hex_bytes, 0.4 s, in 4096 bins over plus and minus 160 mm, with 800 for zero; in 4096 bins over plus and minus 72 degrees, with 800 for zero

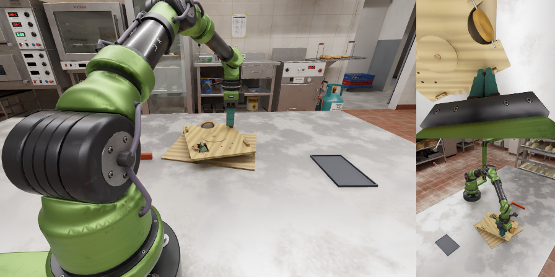R 80 255 687, 0 100 0, 11 0 99, 6. Camera 314, -1 43 90, 100 1 0

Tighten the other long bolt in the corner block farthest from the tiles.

8058067FA7FB7FF88CE11
